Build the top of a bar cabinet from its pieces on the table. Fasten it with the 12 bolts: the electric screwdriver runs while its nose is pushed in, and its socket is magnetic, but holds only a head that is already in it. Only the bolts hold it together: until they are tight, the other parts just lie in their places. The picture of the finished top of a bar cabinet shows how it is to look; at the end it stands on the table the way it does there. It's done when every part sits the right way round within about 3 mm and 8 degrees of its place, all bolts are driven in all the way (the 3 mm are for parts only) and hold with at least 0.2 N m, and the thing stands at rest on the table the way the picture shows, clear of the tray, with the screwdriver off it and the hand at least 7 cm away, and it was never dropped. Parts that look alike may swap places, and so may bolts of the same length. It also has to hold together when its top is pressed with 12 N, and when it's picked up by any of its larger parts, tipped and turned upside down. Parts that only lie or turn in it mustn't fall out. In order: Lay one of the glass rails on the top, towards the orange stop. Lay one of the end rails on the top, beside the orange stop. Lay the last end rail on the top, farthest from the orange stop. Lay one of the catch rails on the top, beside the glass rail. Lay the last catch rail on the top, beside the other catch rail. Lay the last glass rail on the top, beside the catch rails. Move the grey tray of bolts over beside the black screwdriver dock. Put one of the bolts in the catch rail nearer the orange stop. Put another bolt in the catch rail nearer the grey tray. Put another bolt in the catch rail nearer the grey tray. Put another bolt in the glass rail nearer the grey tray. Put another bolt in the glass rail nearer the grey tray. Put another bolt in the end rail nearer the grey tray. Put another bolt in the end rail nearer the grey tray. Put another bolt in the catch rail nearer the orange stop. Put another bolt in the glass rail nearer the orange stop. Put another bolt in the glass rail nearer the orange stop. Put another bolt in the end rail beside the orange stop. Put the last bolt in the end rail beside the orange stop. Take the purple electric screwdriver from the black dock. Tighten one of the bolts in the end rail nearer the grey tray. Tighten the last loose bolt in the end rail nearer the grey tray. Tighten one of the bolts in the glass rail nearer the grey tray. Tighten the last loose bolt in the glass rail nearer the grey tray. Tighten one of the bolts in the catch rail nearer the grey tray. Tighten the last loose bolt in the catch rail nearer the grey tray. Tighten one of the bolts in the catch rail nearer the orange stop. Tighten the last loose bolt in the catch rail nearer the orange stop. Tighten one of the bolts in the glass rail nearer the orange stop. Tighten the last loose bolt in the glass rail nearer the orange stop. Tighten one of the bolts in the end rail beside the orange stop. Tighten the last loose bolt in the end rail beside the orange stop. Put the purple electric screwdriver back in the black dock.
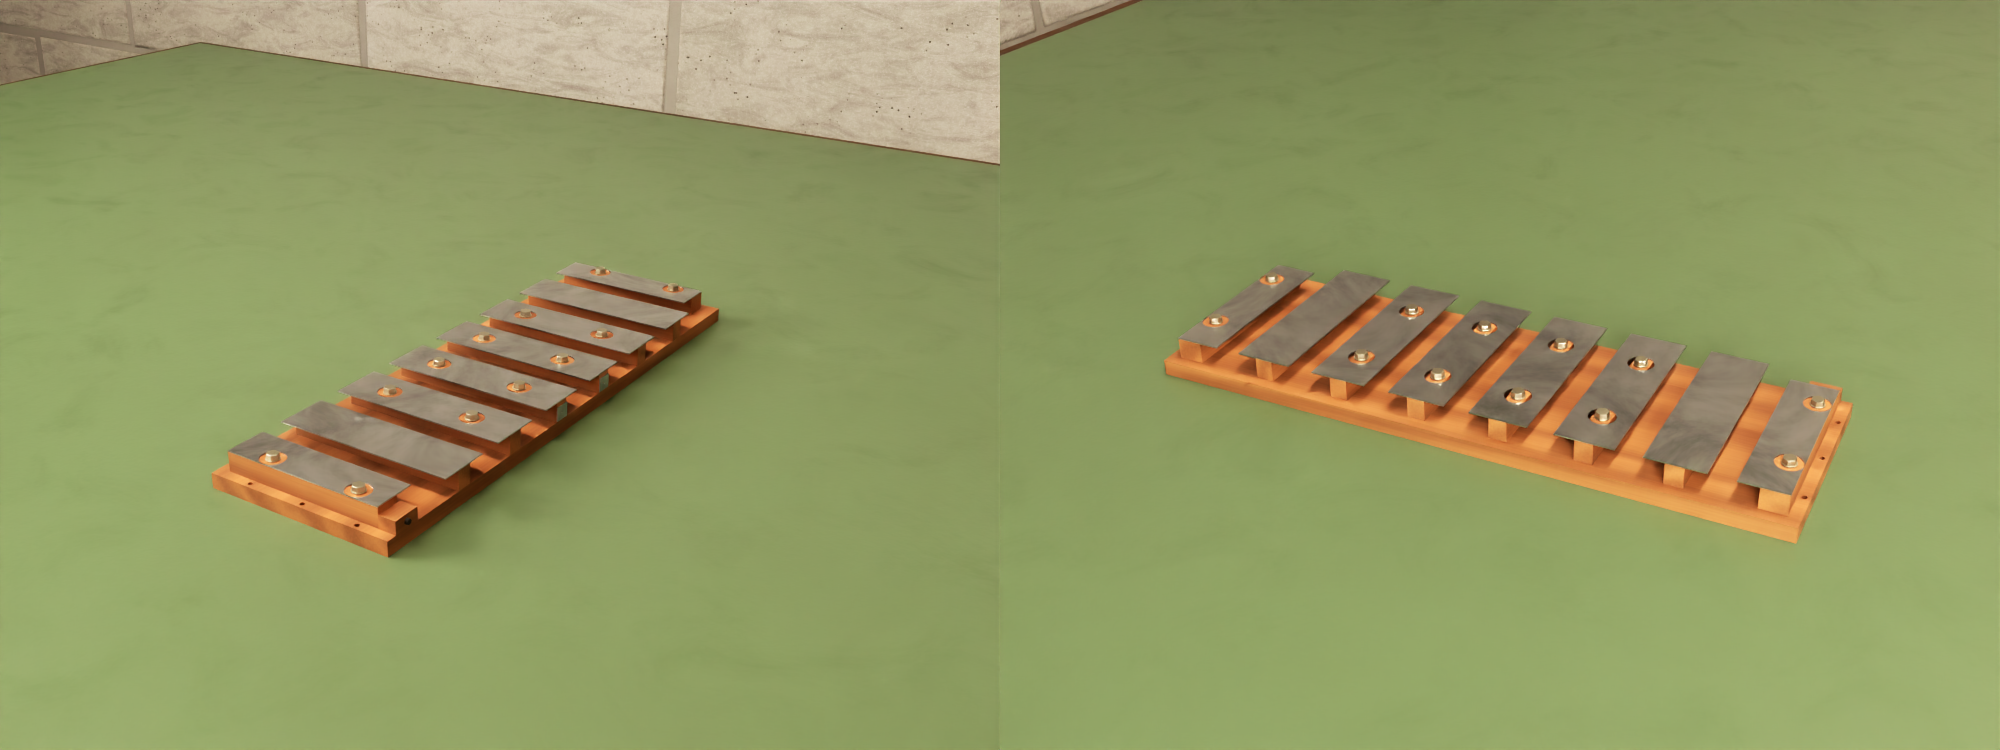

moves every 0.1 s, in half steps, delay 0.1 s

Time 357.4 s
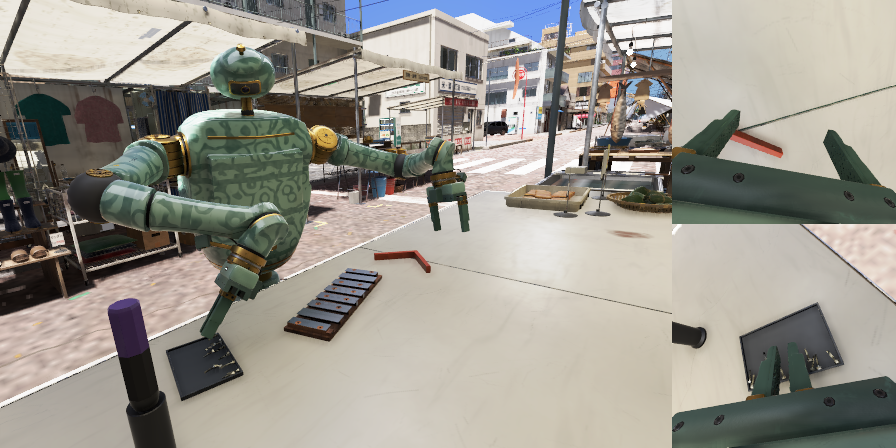C514 R436580387451573453447518583011e395517402 L575567487512598483539480410105e556528566

R500510506506472532500e539488506
R500514504506478526500
R501514502503486518500e524504506
R499514503502492510500
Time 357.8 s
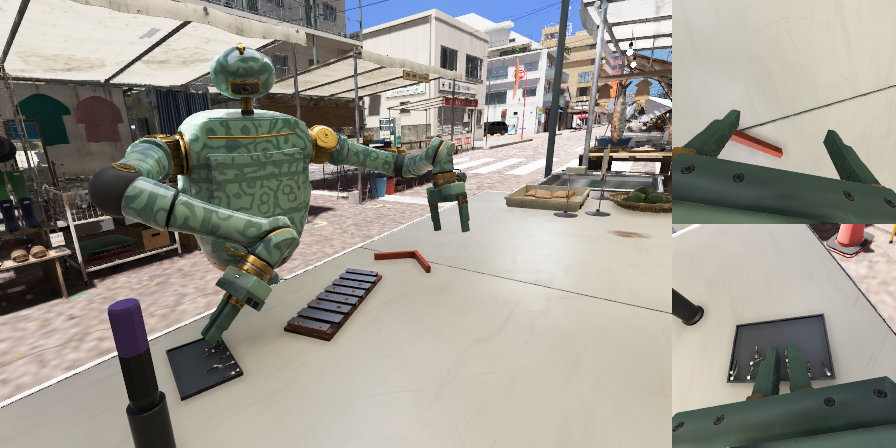C514 R436582388446566447432503574011e401516403 L575567487512598483539480410105e556528566

R501508502e510496503
R498504501
R498500501500500500500
hold
